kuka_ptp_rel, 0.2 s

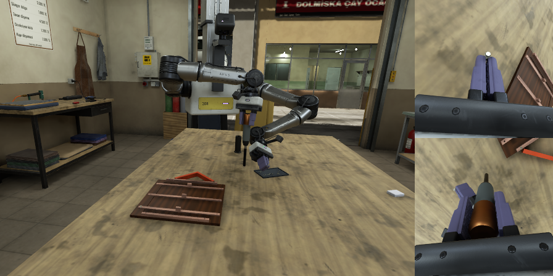R joints 103 13 -99 93 93 -90 -56, 524 -3 1058, 14 -14 -98, -71 -71 0, 30. L joints 78 31 -112 111 6 -66 -45, 558 73 874, 83 -18 -53, 11 -87 47, 2. Torso joints 318. Base. Camera 1402 -413 1235, -93 26 -25, 26 96 2

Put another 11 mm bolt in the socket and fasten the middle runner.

R: PTP_REL {A1 -0.17, A2 -0.01, A3 -0.12, A4 0.01, A5 -0.18, A6 0.15, A7 0.04}
R: GRIP(0.2)
L: PTP_REL {A1 -0.21, A2 -6.07, A3 -6.35, A4 -1.22, A5 -6.58, A6 -4.49, A7 -6.05}
L: GRIP(0.0)
SET_torso({t1 2.1})
